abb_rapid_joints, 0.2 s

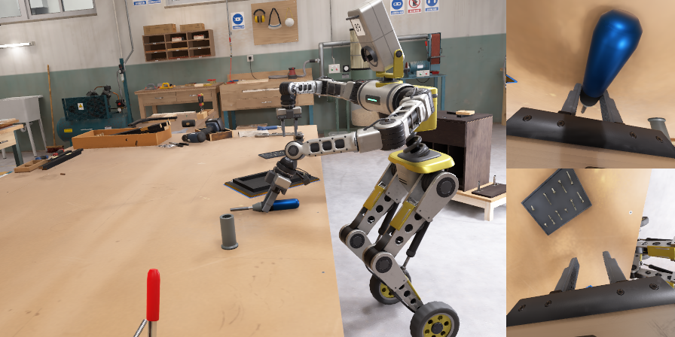R joints 110 82 -102 119 -84 94 136, 353 -354 123, 1 0 -100, -99 14 -1, 45. L joints 77 45 -86 74 -111 53 -154, 636 275 19, 52 -9 -85, 17 99 0, 34. Torso joints 294. Base. Camera 937 1622 521, -19 -95 -26, -97 22 -8
T_ROB_R: MoveAbsJ [110.0,81.5,-102.5,119.3,-84.3,94.3,135.7], vmax, fine, tool0;
T_ROB_R: g_MoveTo 44.7;
T_ROB_L: MoveAbsJ [76.7,44.7,-85.8,74.3,-111.2,52.9,-154.4], vmax, fine, tool0;
T_ROB_L: g_MoveTo 34.4;
Set_torso [294.3];
Set_base [0.0,0.0,0.0];

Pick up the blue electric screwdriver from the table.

T_ROB_R: MoveAbsJ [110.0,81.6,-102.5,119.4,-84.3,94.3,135.7], vmax, fine, tool0;
T_ROB_L: MoveAbsJ [78.4,45.4,-85.2,75.6,-110.3,54.9,-154.6], vmax, fine, tool0;
T_ROB_L: g_MoveTo 24.5;
Set_base [0.0,-0.1,0.0];
